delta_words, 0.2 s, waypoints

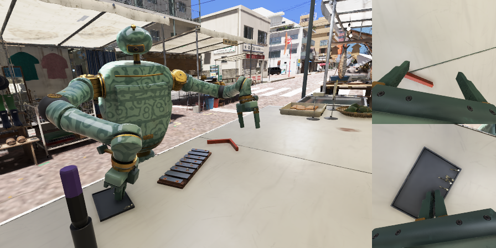R -228 355 525, -29 94 20, 24 -13 96, 6. L 309 271 941, 12 98 -17, 39 -20 -90, 105. Base. Camera 374, -1 25 97, 100 5 0

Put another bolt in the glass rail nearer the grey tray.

R left 1 down 1 near 1 tipnear 2 ccw 9 open 1 L right 0 B500500500
